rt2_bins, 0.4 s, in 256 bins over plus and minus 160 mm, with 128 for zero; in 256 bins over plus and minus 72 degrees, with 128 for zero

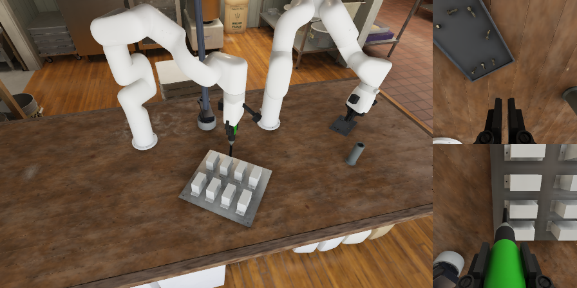R 299 50 984, 0 1 -100, 79 -61 0, 34. L 232 667 875, 8 -19 -98, 99 10 6, 6. Camera 989 -172 1624, -68 16 -71, 22 98 0

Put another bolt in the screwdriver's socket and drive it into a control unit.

0 128 128 128 128 128 128 255 102 173 108 137 134 170 232
